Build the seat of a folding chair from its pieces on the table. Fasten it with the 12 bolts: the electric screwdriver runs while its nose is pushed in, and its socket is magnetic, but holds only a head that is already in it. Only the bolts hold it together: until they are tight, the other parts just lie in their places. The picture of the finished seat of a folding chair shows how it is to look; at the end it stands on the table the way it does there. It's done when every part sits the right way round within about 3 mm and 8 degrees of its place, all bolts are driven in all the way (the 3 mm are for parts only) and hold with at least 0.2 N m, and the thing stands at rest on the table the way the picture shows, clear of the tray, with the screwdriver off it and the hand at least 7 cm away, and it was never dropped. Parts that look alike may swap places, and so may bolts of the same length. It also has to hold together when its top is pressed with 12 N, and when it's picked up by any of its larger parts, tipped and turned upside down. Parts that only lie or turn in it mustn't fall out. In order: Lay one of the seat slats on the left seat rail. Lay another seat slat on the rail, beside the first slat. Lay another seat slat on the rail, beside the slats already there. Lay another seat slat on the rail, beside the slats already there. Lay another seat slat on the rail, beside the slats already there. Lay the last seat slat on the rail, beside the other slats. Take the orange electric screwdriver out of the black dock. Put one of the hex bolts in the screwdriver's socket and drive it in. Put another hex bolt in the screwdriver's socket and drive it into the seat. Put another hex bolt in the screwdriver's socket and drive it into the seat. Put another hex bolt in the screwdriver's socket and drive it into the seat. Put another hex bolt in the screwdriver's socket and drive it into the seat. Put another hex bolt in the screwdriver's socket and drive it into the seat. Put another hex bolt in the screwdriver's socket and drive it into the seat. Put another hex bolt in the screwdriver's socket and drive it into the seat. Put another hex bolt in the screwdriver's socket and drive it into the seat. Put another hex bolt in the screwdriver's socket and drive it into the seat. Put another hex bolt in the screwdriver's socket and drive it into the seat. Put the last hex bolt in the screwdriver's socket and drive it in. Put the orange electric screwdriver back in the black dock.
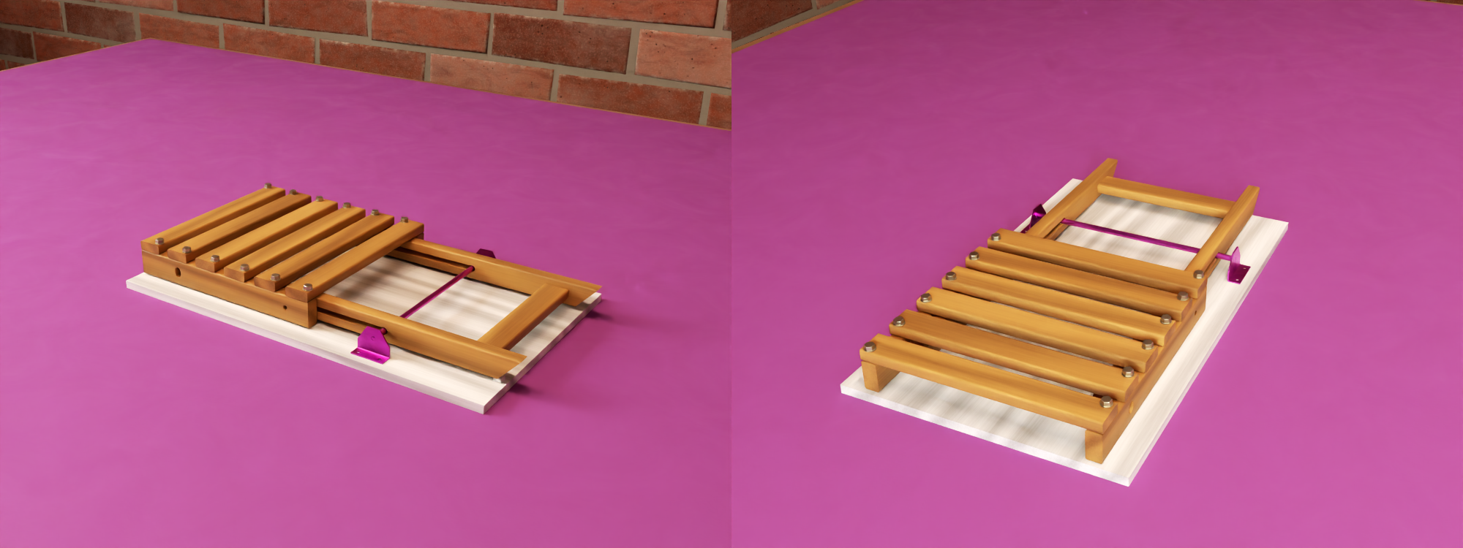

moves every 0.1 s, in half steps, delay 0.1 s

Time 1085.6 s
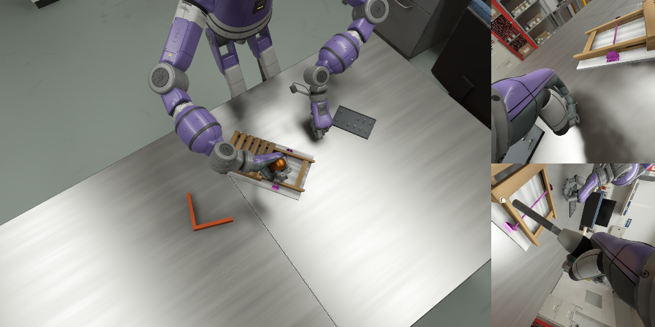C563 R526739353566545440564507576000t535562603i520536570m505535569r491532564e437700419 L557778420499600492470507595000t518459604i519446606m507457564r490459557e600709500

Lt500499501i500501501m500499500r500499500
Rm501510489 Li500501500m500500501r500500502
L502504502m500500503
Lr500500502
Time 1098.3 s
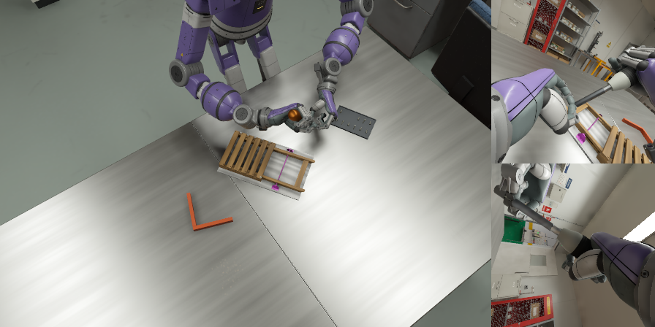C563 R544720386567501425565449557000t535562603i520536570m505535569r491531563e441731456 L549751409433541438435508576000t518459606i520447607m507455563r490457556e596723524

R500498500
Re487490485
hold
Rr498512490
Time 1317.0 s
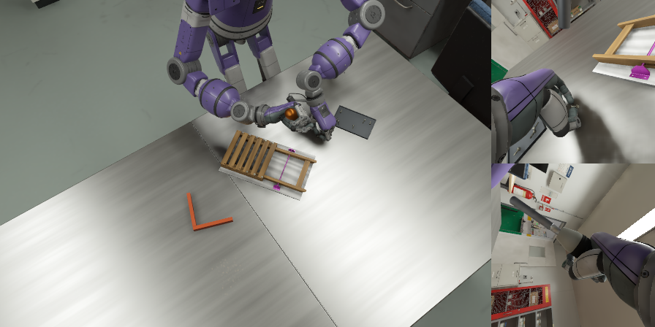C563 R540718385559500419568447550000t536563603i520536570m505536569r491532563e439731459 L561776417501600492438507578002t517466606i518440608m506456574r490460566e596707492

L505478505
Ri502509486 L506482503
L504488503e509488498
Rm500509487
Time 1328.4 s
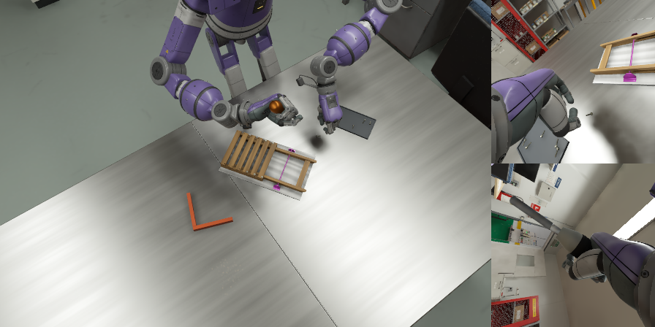C563 R528693377569491428558448562000t536563603i520536570m506536569r491532563e427718445 L563765417499600493470507595003t517466607i518440608m506456574r490460566e607697496

R474450485496492497500 L504544501500512502500e497508506
R482466486498494498500 L502536500
R492480490 L500524500
R497492495500500500500 L500512502500500500500
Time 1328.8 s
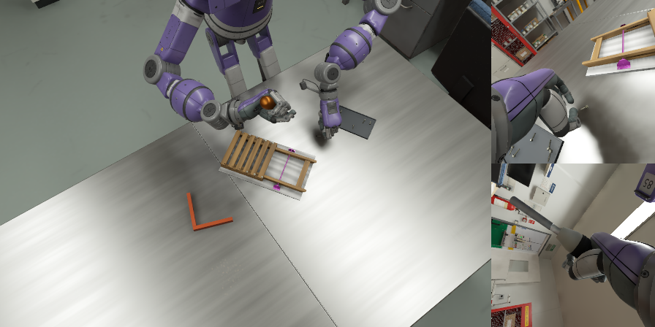C563 R524685374572488432554448566000t536563603i520536570m505536569r491532563e425714441 L563773417498600493475506597003t517466607i518440608m506456574r490460566e606699497

L500504500
Ri501509486
hold
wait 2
Rm500510487
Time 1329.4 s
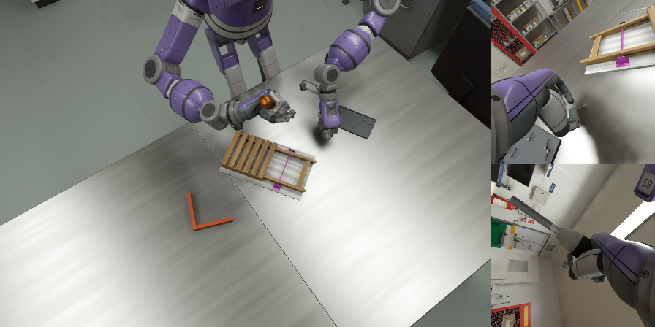C563 R524685374572488432554448566000t536563603i520536570m506536569r491532563e425714441 L563773417498600493475507597003t517466607i518440608m506456574r490460566e606699497

hold
hold
hold
hold
hold
hold
hold
Rm501510488
hold
hold
Rr500512490
hold
hold
Rm500509487
hold
Rm499510487r499512491
hold
hold
Rr498512490
hold
Rm500510488
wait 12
Rr499512491
hold
hold
hold
hold
hold
hold
hold
L496502499500502500500
Rr500512490 L494506499500506500500
L492508499500508500500
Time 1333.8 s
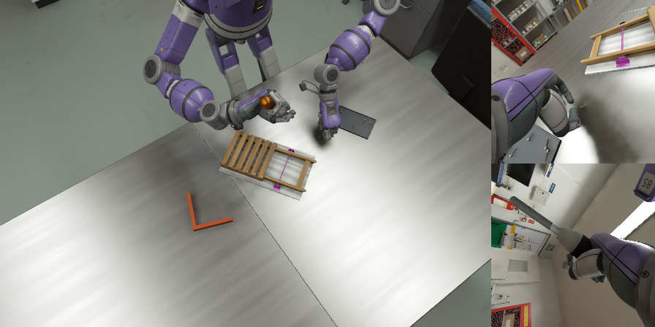C563 R524685374572488432554448566000t536563603i520536570m505536569r491532563e425714442 L563774417498600493476507597003t517466607i518440608m506456574r490460566e606700497

L493510497500508500500
Rr499512490 L491510496500508500500
L492510499500506500500
L494510499500504500500
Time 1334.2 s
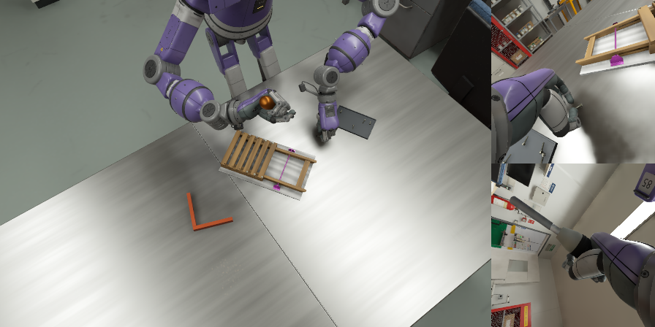C563 R524685374572488432554448566000t536563603i520536570m505536569r491532563e425714442 L561776416498600493482506598003t517466607i518440608m506456574r490460566e605700496

L498512500
L500512500
L500512502
L500500500
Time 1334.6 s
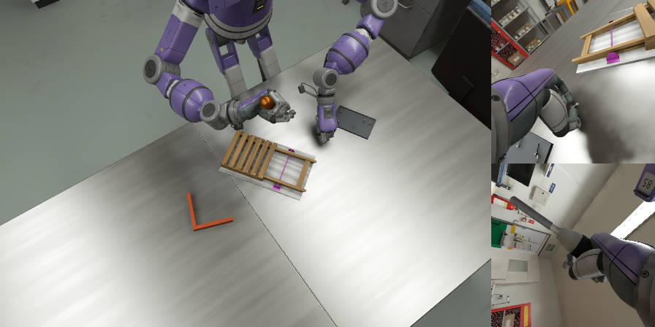C563 R524685374572488432554448566000t536563603i520536570m505536569r491532563e425714441 L561778416498600493483506598003t517466606i518440608m506456574r490460566e604701496

Rr498512490 L500498500
hold
hold
hold
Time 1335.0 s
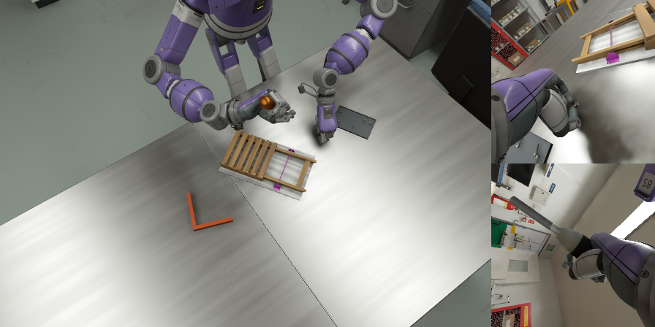C563 R524685374572488432554448566000t536563603i520536570m505536569r491532563e425714441 L561778416498600493483506598003t517466606i518440608m506456574r490460566e604701496

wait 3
Rr499512490 L500502502
L500506502
L500508502t500499500i500501500
Rm500509487 L500508500t500497499i500503498m500500498r500500499
Lt501495498i501505497m500500497r500500497
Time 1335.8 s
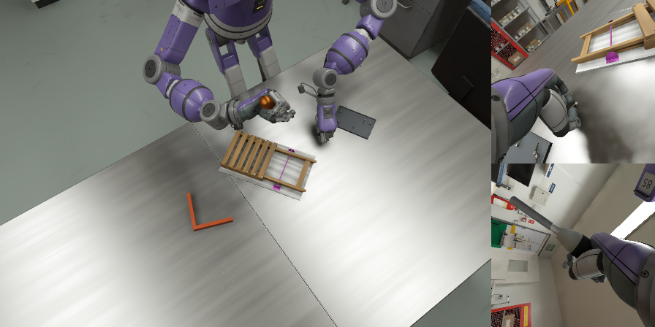C563 R524685374572488432554448566000t536563603i520536570m505535569r491532563e425714442 L561778417497600493483506598000t517464605i519441607m506456573r490460565e604701496

L502504500t501495499i501505498m500500497
Lm500500497r500500497
Lt500498500i500502500m500500497r500500497
Lt500498500i500502500m500500497
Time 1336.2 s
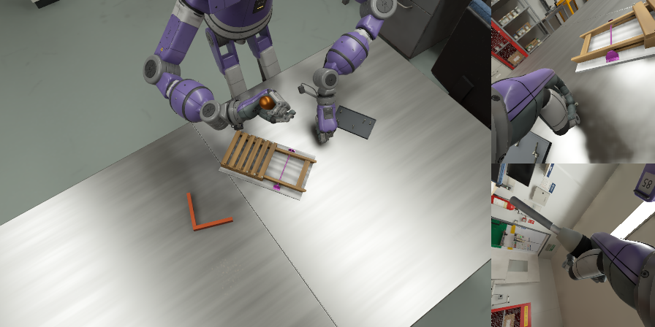C563 R524685374572488432554448566000t536563603i520536570m505535569r491532563e425714442 L561778417498600493483506598000t518460604i519445606m506456570r490460561e604702496

L500502498t500498500m500500497r500499497
L500504500t500497499i500503499m500500497
L500506500m500500497r500499497
Lt500497500m500500497
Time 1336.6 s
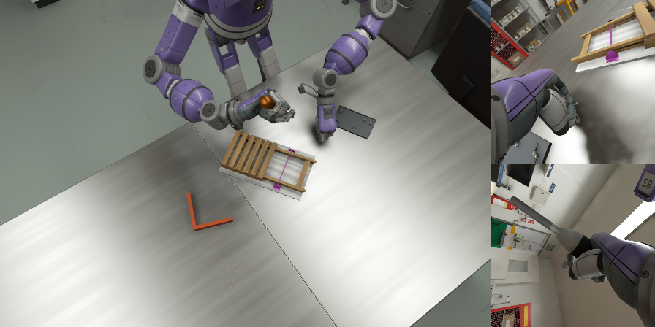C563 R524685374572488432554448566000t536563603i520536570m505535569r491532563e425714442 L561778416498600493483507598000t518459604i519446606m506456566r490459558e604702496

L500504500500500500500t500499501i500501500m500499498r500499499
Lm500499500
Rm500510488 L500506500m500500502r500500501
Lr500500502
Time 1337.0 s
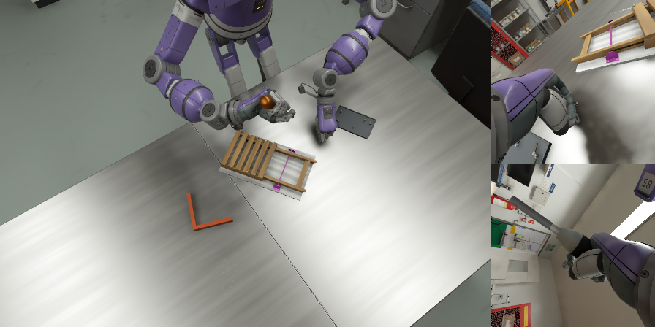C563 R524685374572488432554448566000t536563603i520536570m505535569r491532563e425714442 L561778416497600492483507598000t517459604i519446606m507456565r490458558e604702496

hold
L500504500m500500501
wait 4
Rr500512491
hold
Le431630595
L500500500m500500501r500500501
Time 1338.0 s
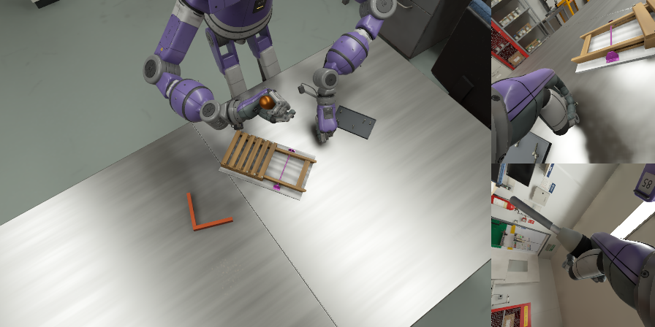C563 R524685374572488432554448566000t536563603i520537570m506536569r491532563e425714442 L558778415496600492484507598000t518459605i519446606m507456567r490458559e602706499

L514496511i500502499
Rr499512490 L519482510t500498500
L503470496i501503499
L498478498t501497499i501504499m500500499r500500499
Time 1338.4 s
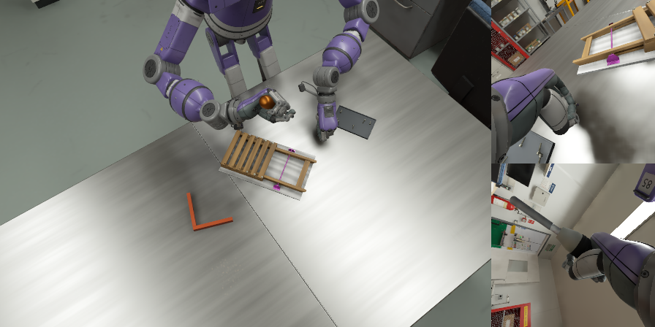C563 R524685374572488432554448566000t536563603i520536570m506536569r491532563e425714442 L561775417497600493483507598000t518459605i519446607m507456567r490458560e597717508

L498488500t501496498i501505498
Rr498512490 Lt501495497i501505497m500500498r500500498
Lt501494497i501506497
L500500500t501493496m500499498r500499498
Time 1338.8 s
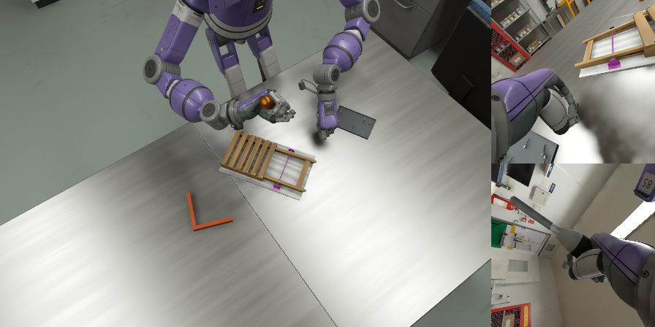C563 R524685374572488432554448566000t536563603i520536570m506535569r491532563e425714442 L561773416498600493483507598000t518459605i520446607m507456565r490458558e597717508

Lm500499498
hold
Lm500500499r500500499
Lm500500499
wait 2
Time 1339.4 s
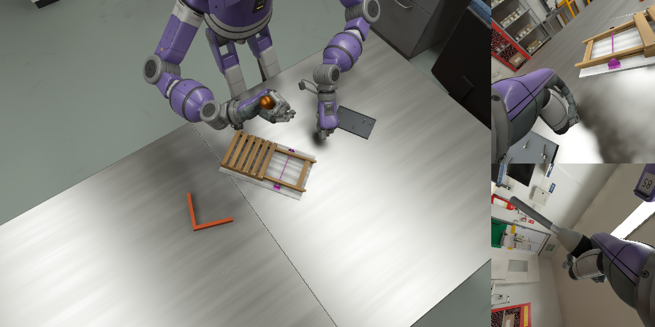C563 R524685374572488432554448566000t536563603i520536570m506536569r491532563e425714442 L561773416497600493483507598000t518459606i520446607m507455563r490457556e597717508

hold
hold
hold
hold
hold
hold
Rr499512491
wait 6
L500494500
Rr499512490 L500484502
R502500500 L500470502500500502500
R504502503 L498456500499500504500
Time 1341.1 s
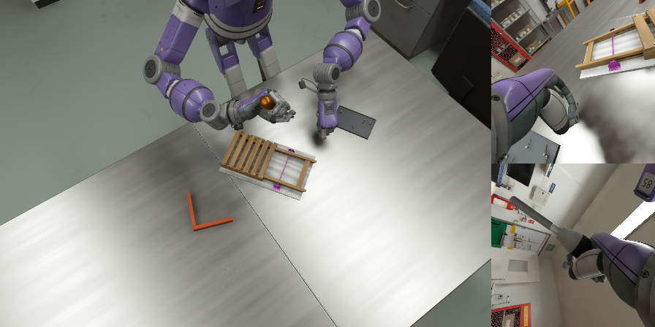C563 R524685374572488432554448566000t536563603i520536570m506536569r491532563e425714441 L560769417496600492483507598000t518459606i520446607m507455563r490457556e598716508

R507508505500498500500 L498446498498498510500
R512514510498496500500 L497446495498494522500e522482504
R519522516496492497500 L495454495497492536500
R529530520496490497500 L489464492495490550500
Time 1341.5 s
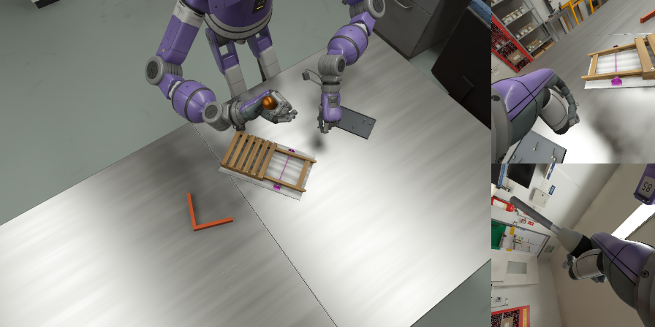C563 R526688376574486434551449569000t536563603i520536570m506536569r491532563e428717442 L559760416483598491479506598000t518459606i520446607m507455563r490457556e602713509

R534538523496490497500 L484472489493486560500
R534540525494490497500 L480478488492484564500
R532542524494490497500 L478482488492484566500
R528542522494490497500 L478486488491486568500
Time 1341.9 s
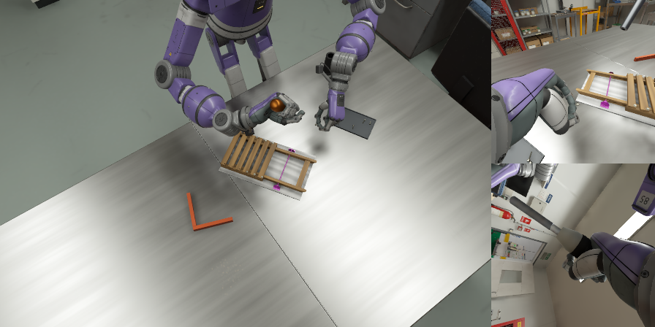C563 R534697382578480441544451575000t536563603i520536570m506536569r491532563e434722444 L553753413440577481467497594000t518459606i520446607m507455563r490457556e602715515

R527546519496490497500 L482490488492486564500
R527546517496490499500 L486492489493486556500e495508513
R525546517496492499500 L489496492493488546500
R521544518498494500500 L493498495496492532500
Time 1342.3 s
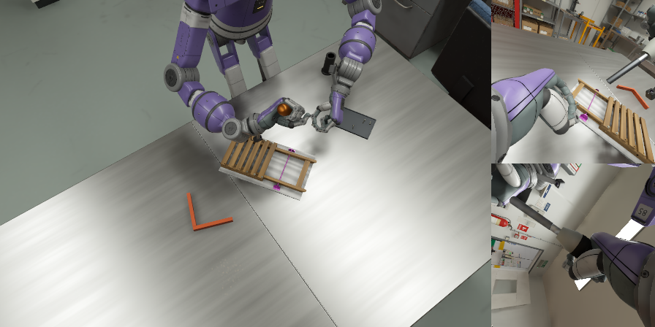C563 R539705385581477446539453579000t536563603i520536570m506536569r491532563e441725444 L550751410419552473462488592000t518459606i520446607m507455563r490457556e601717518

R519540518500496500500 L494500497498496520500
R518532514 L496498497498498510500
R517526507
R513518505
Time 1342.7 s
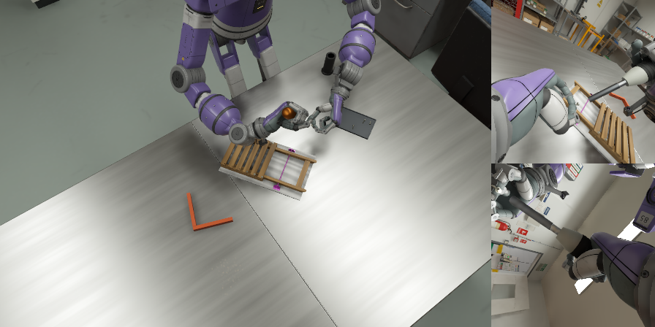C563 R543713388582476448537453580000t536563603i520536570m506536569r491532563e445728446 L549751410415544470461486591000t518459606i520446607m507455563r490457556e600717518

R509512504
R506506503
hold
hold
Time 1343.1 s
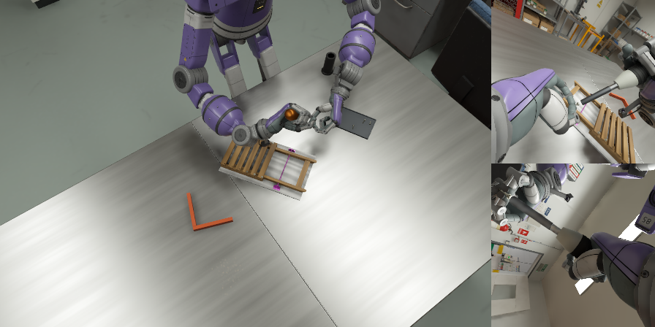C563 R544714389582476448537453580000t536563603i520536570m506536569r491532563e446728447 L549751410415544471461486591000t518459606i520446607m507455563r490457556e600718518

hold
hold
hold
hold
hold
Rm499509487
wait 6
Rm500510487
hold
hold
hold
hold
Rm500510488
hold
hold
R500500498
R503502496508504501500
R505506493512506502500i502509487
R505506497510504502500
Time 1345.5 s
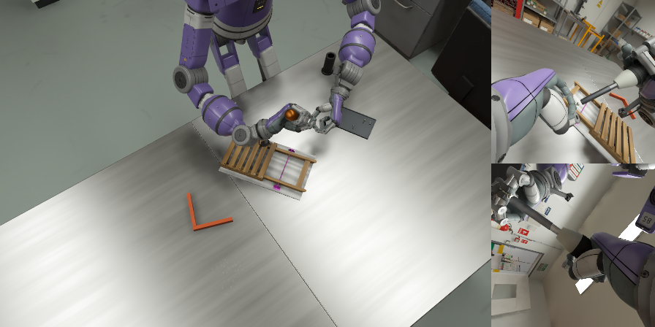C563 R545715388581478446539451578000t536563603i520536570m505535569r491532563e446729447 L549751410415544471461486591000t518459606i520446607m507455563r490457556e600718518

R502506498506504503500
R498506498509512508500
R497508495510520510500
R498504498507512505500
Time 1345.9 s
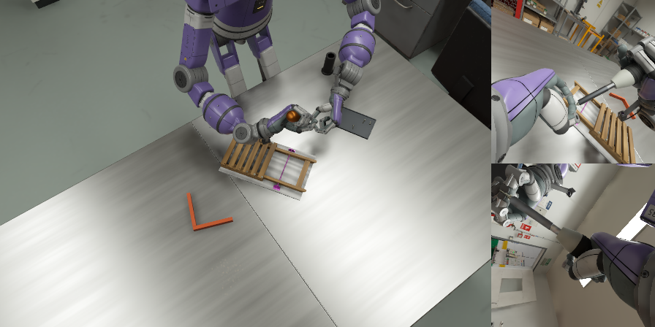C563 R545717387578484440545448572000t536563603i520537570m505536569r491532563e444730450 L549751410415544471461486591000t518459606i520446607m507455563r490457556e600718518

R502502502500498500500
R505498507491484492500 Lt502493496
R504494509486476489500
R506492511486474489500
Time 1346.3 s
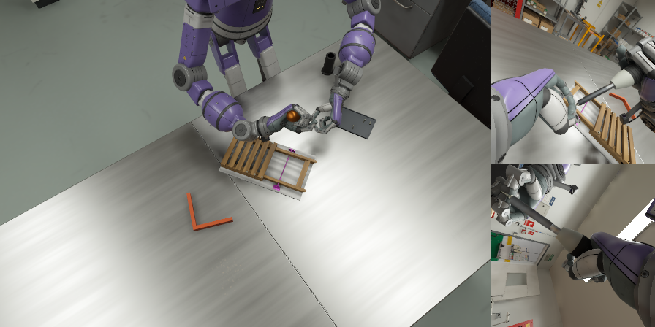C563 R545716388581479445539449577000t536563603i520537570m505536569r491532563e447729448 L549751410415544470461486591000t518459605i520446607m507455563r490457556e600718518

R504492509491482494500i501509486
R504498503500498500500 Lt501493496i500507496
R501502494507512505500
R498506489514522511500
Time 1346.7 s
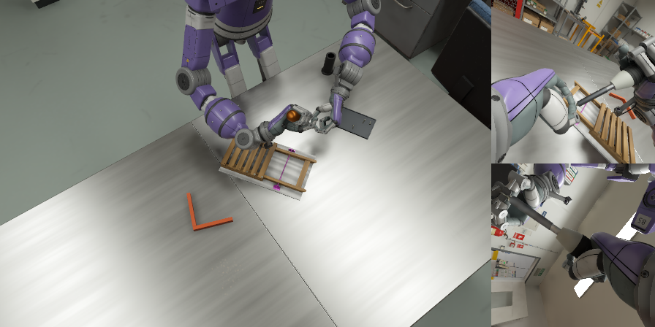C563 R546716389583477449535450580000t536563603i520536570m505536569r491532563e448729446 L549751410415544470461486591000t518459606i519446607m507455563r490457556e600718518

R494508489516526513500
R493506493513522509500
R496504499m501510487
R501498504496494497500
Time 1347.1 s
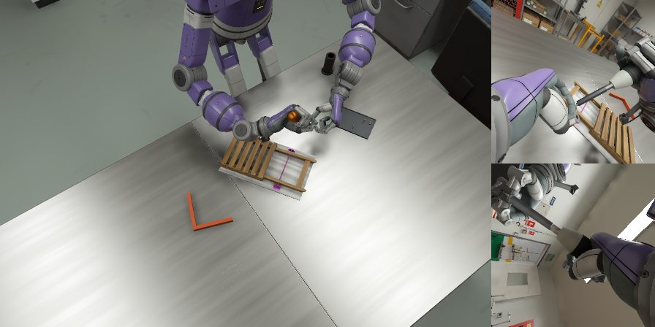C563 R545717387576486437548447570000t536563603i520536570m505536569r491532563e444730451 L549751410415544471461486591000t518459606i519447607m507455563r490457556e600718518

R505494507491482492500
R505496505493486495500
R504498503496494497500
hold
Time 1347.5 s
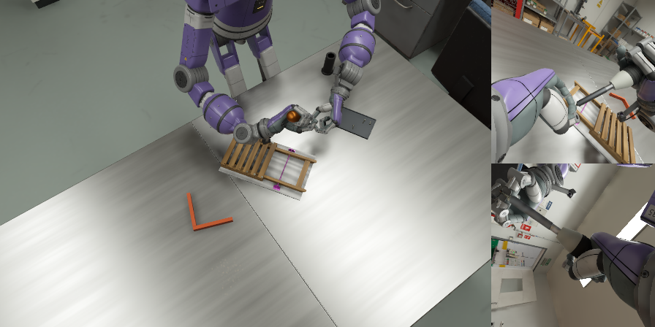C563 R546717388581481444540449576000t536563603i520536570m506535569r491532563e446729448 L549751410415544471461486591000t518459606i519447607m507455563r490457556e600718518

R500500500m500510487
Re495496495
hold
hold
